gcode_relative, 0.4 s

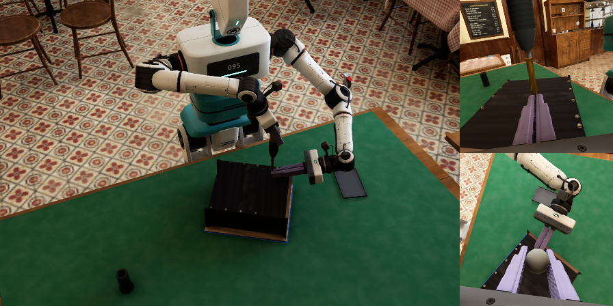R 454 33 1100, 0 42 -91, 100 1 0, 33. L 457 35 924, -33 -92 -21, -94 34 0, 2. Base. Camera 1446 -502 2160, -66 24 -71, 36 93 -2

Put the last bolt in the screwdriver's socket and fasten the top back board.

T1 G91 G1 X-1.0 Y-0.6 Z-8.8 A0.0 B0.0 C0.0 S0.8
T2 G91 G1 X0.0 Y0.0 Z0.0 A0.0 B0.0 C0.0 S0.3
